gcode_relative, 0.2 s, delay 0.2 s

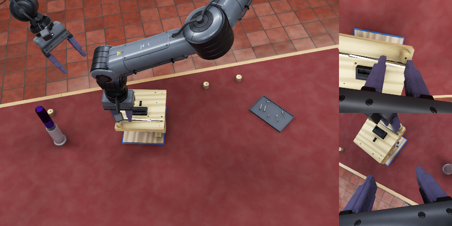R 402 -224 306, 0 52 -86, 94 -30 -18, 72. L 441 -33 159, 0 -1 -100, 42 -91 1, 35. Base. Camera 874 406 1078, -47 -28 -84, -46 89 -4

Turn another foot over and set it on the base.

T2 G91 G1 X-40.9 Y18.1 Z0.0 A0.5 B-0.1 C0.1 S38.5
